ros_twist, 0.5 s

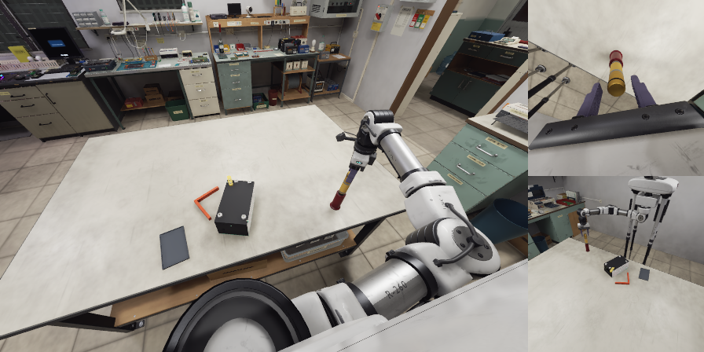R 606 -483 214, 0 0 -100, 71 -71 0, 52. Base. Head -17 47. Camera 246 -24 712, 66 -20 -73, -29 -96 0

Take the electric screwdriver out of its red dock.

twist: {linear: {x: 0.000, y: -0.001, z: -0.108}, angular: {x: 0.00, y: 0.00, z: 0.00}}
gripper: {position: 0.052}
cmd_vel: {linear: {x: 0.000, y: 0.000}, angular: {z: 0.000}}
head: {pan: 0.00, tilt: 0.00}
